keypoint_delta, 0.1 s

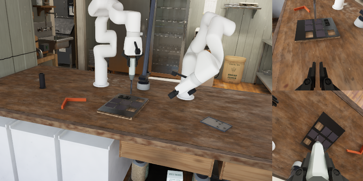R -6 312 1311, 1 100 0, -96 1 -29, 34. L 232 456 1198, -63 70 33, 47 0 88, 9. Camera 604, 2 35 94, 100 -5 0

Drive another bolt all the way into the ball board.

R500499500468500490532499510 L537486483530524498523524492
